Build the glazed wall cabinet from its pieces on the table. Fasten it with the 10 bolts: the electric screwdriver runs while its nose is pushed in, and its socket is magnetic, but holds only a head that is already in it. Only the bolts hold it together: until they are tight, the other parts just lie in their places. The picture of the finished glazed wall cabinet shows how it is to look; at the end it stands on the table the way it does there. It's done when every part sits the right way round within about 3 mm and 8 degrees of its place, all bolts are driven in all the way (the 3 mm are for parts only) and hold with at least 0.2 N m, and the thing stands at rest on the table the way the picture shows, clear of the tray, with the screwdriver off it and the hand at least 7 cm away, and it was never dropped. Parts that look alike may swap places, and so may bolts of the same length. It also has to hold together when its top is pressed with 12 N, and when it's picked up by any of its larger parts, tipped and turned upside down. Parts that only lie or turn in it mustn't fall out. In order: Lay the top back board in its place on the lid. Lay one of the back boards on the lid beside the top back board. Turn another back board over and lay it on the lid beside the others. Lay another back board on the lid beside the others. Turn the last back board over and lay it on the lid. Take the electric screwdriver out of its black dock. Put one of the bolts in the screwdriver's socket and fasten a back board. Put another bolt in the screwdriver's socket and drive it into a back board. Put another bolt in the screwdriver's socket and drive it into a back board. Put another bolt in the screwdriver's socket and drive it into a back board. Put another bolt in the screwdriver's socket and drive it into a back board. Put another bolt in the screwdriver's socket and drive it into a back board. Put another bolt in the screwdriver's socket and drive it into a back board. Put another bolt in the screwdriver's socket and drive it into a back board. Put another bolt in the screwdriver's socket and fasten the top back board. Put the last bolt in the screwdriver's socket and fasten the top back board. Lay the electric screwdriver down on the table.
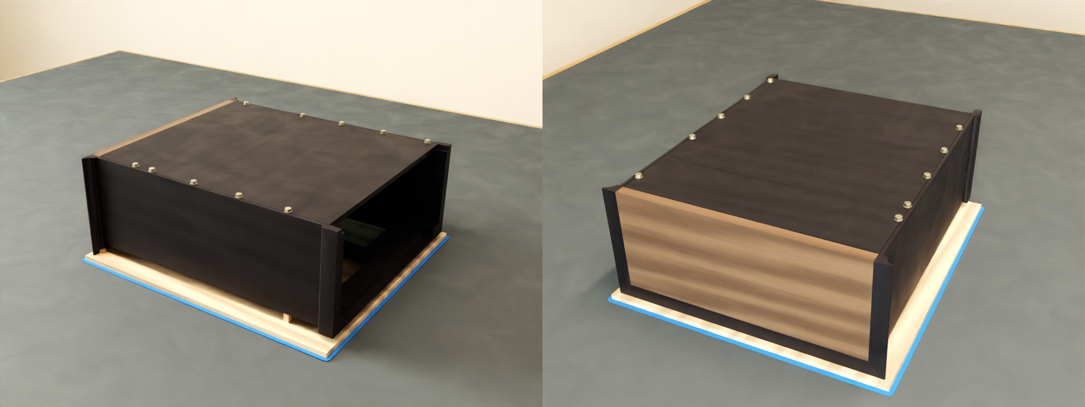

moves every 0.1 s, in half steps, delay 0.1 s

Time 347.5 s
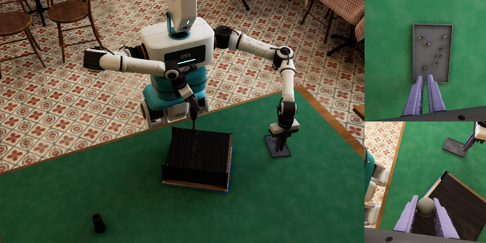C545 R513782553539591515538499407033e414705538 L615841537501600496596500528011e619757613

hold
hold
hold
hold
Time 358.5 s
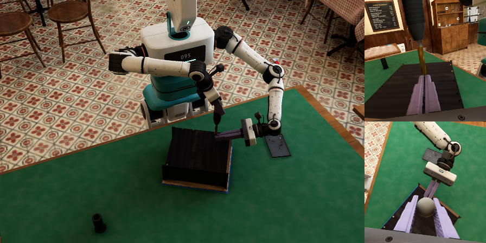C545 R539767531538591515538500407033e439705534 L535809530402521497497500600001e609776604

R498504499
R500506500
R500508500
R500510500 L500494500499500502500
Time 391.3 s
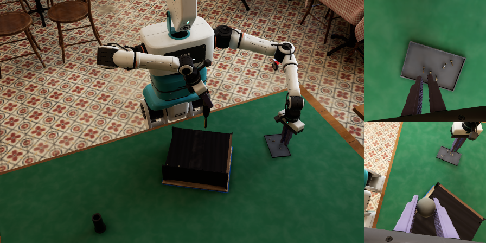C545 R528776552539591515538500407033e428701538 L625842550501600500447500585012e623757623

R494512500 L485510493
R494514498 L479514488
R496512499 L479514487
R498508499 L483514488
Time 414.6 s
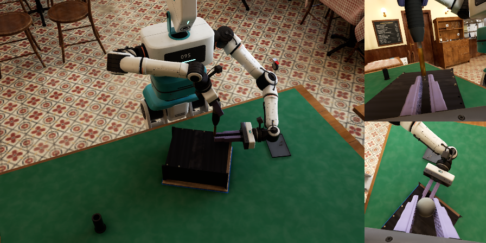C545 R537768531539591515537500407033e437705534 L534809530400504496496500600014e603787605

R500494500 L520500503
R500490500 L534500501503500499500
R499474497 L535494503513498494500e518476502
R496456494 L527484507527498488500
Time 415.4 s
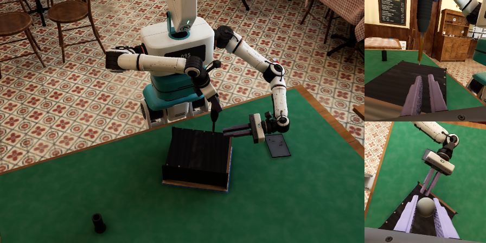C545 R534760528539591515537500407033e435703535 L545804534402521496490470595014e612776610

R449532434 L557490524561480470500
R445538426 L561494527561476470500
R444534424 L564500528561472470500
R444530424499500502500 L567504527559468469500
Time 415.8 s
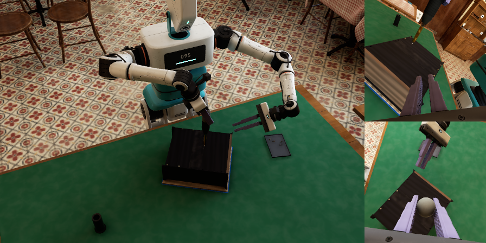C545 R524766513539591516538500407033e428710532 L558802539410544497465435568014e620763616

R449526432 L567508527555464470500
R457524445 L567510527553462469500
R472522465 L567510527551458469500
R484520484 L566510529546456469500e509460524
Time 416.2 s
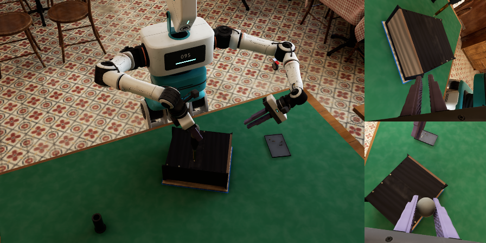C545 R513773498538591516538500407033e424716529 L573803545424565498436427523014e623754622

R495512496 L564512528544452471500
L561516525542450470500
L558526522538448469500
L554532521534446467500
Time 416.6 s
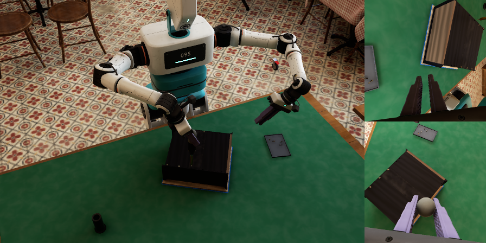C545 R510776496538591515538500407033e423717529 L587806551442582498422444473014e625746627

L548538521532442469500
L543544517528440467500
L537554515524440468500
L532562513519438468500
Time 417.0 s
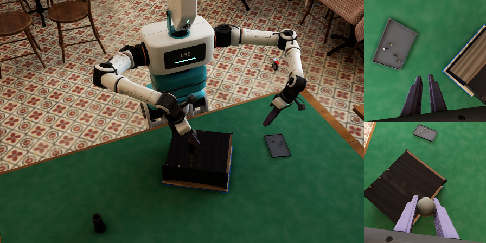C545 R511776496538591515538500407033e423717529 L598815555465594499434475430014e625744631

L527562513515438467500
L526560511511438468500e499498491
Re501504503 L523558508507446473500
L519554506503458478500e498508487
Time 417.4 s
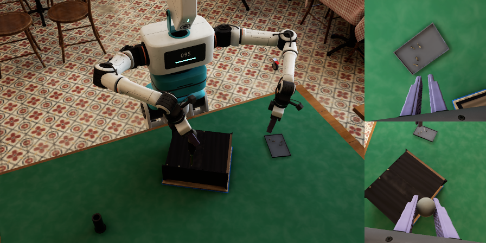C545 R511776496538591515538500407033e423716529 L605828558489599500471497404014e625745630

L513552506502474488500
L505548504
L503536505
L502512501
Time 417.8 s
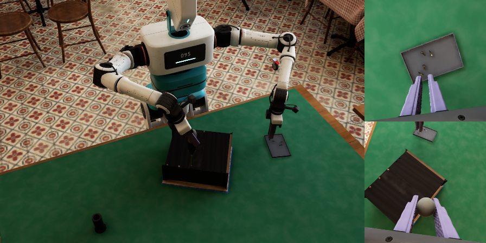C545 R511776496538591515538500407033e423716529 L608840559499600501491501400014e625747628

hold
hold
hold
hold
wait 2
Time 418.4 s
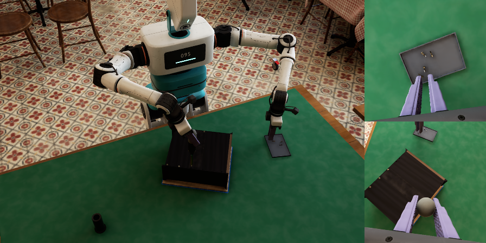C545 R511776496538591515538500407033e423717529 L608842559499600501491500400014e625748627

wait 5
R498502499 L506504500
R496508499 L515510499499500497500
R496512499 L520514498
R498510499 L524516498500502500500
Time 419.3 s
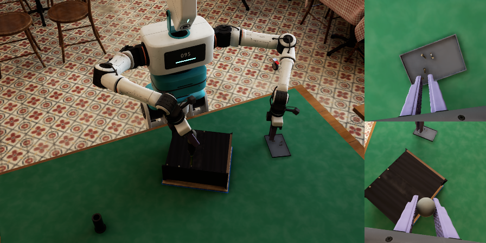C545 R510777496538591515538500407033e423717529 L610843559500600500491500400014e625748628

R500506500 L525514496
R500504500 L518510496
L511508499
R500500500 L504510499
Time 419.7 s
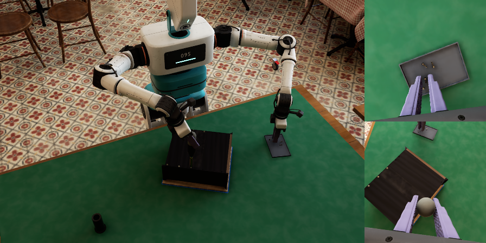C545 R510779496538591515538500407033e422718528 L614846558500600500490500401014e625750627

R500500500 L502510501
R500502500 L500508500
R498504499 L501504498
R498508499 L501504498
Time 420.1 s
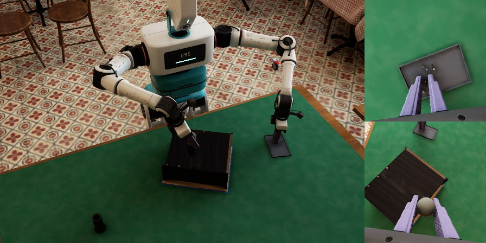C545 R510779496538591515538500407033e422718528 L615848558500600500490500401014e624750627

R500510500 L500504500
L500506500
R499508502
hold
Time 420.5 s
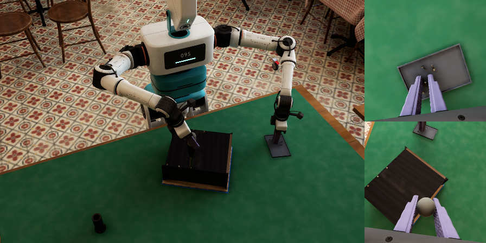C545 R510780496538591515537500407033e422718528 L615849558500600500490500401014e624751626

hold
hold
L502504501500500500486
hold
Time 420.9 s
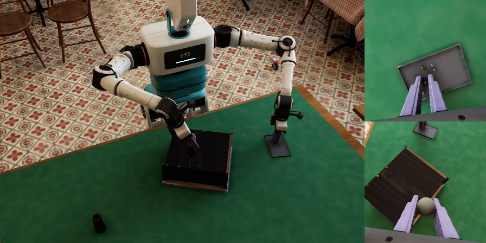C545 R510781496538591516538500407033e422719528 L615849558500600500490500401014e624751626

hold
hold
L499502502
hold
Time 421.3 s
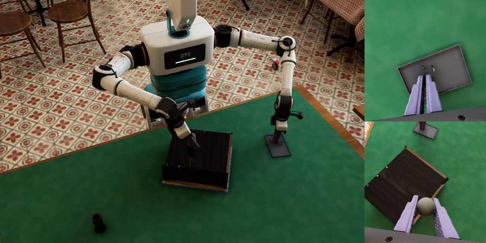C545 R510781496538591515538500407033e422719528 L615849558500600500490500401006e624751626

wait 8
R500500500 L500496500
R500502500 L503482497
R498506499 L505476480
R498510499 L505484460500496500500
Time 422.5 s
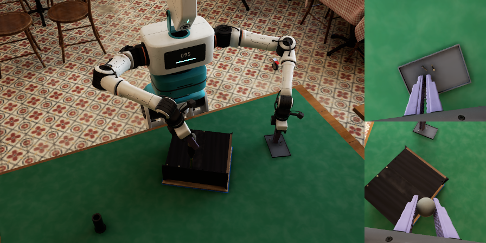C545 R510781496538591515538500407033e422719528 L615847558500600500490500401006e624750626

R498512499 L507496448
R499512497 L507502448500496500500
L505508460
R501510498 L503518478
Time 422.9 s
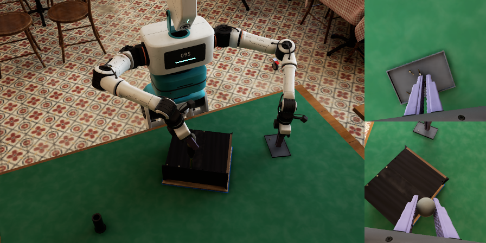C545 R510782496539591516538500407033e422719528 L617846548499600501492501400006e622751617

R500510500 L503520492
R499510502 L501510498
R499510504 L500502500498500499514
R496510501 L500500500500500500508
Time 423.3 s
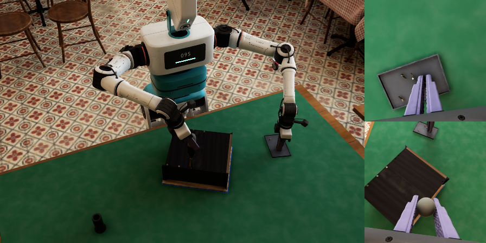C545 R510782496538591516538500407033e422719528 L617849545499600500493500400006e620753614

R494510498
R499510496
R501508496
R504510499
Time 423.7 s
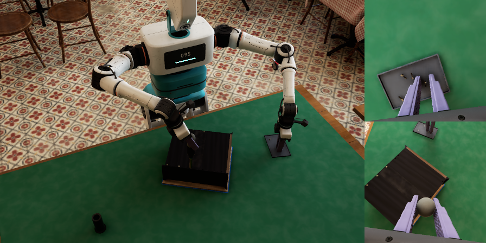C545 R510782496539591516538500407033e421719528 L617849545500600500493500400014e621753615

R504510501 L500494500
R500510500 L498482499
R498510499 L492476499
R498510499 L481478500499502502500
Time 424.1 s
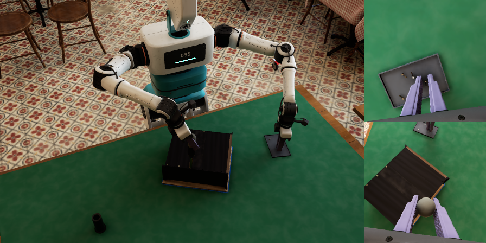C545 R510782496538591515538500407033e422719528 L617847545500600500493500400014e621752615

L475482500501502504497
L470484502503502505507
R500510500 L474488502501502504500
hold
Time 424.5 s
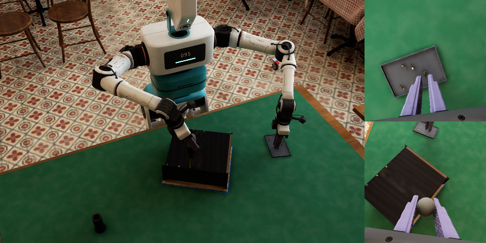C545 R510782496538591515538500407033e422719528 L612842545497600501491500400014e621750616

R500510500 L498500499500500500514
hold
L498502499500500500486
hold
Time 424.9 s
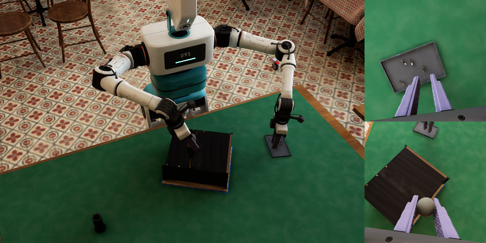C545 R510783496538591515538500407033e422719528 L610842546497600500491500400025e621750616

R500510500
L503500499
R500510500
hold
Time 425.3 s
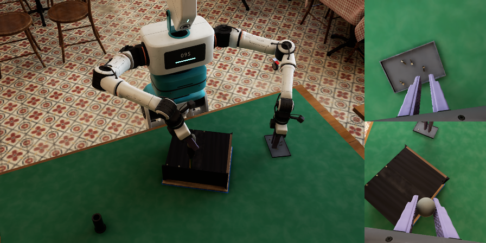C545 R510783496538591515538500407033e422719528 L610842545497600500491500400011e621750616

R500510500
hold
hold
R498510499
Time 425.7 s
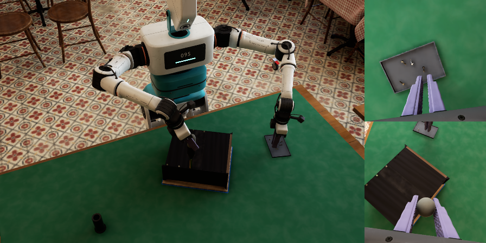C545 R510783496538591515538500407033e422719528 L610842545497600500491500400011e621750616

hold
hold
hold
hold
